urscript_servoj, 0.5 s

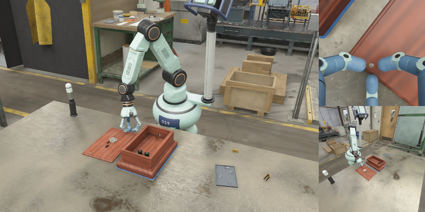R joints 33 19 136 70 26 -17, 319 -129 19, 26 22 -94, 18 -97 -18, 21, tips 0 -18 132, 16 9 132, -16 10 132. Torso joints 180. Base. Camera 1561 565 907, -82 -34 -45, -39 92 2
servoj([0.5706, 0.3311, 2.3695, 1.2256, 0.4503, -0.3009])
rq_move(218)
set_thumb([0.000, -0.018, 0.132])
set_index([0.016, 0.009, 0.132])
set_middle([-0.016, 0.010, 0.132])
set_torso([0.180])
set_base([0.000, 0.000, 0.0000])

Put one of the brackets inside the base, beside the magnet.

servoj([0.5810, 0.2275, 2.3693, 1.0414, 0.4992, -0.1027])
rq_move(217)
set_base([0.000, 0.000, 0.0001])
